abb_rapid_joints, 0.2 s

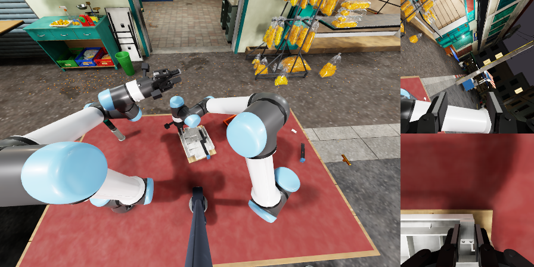R joints 40 30 94 127 88 112, 464 103 70, 0 6 -100, 95 31 2, 17. L joints 0 -6 123 223 22 -103, 421 64 524, 35 -93 10, -46 -8 88, 50. Camera -89 -5 852, 56 -4 -83, -6 -100 0
T_ROB_R: MoveAbsJ [39.8,30.4,94.5,126.9,88.0,111.5], vmax, fine, tool0;
T_ROB_R: g_MoveTo 17.1;
T_ROB_L: MoveAbsJ [0.1,-5.8,123.4,222.7,21.9,-102.8], vmax, fine, tool0;
T_ROB_L: g_MoveTo 49.8;

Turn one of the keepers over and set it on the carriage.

T_ROB_R: MoveAbsJ [39.8,30.4,94.5,127.1,88.0,111.5], vmax, fine, tool0;
T_ROB_R: g_MoveTo 0.3;
T_ROB_L: MoveAbsJ [0.1,-5.4,123.3,223.8,22.1,-101.7], vmax, fine, tool0;
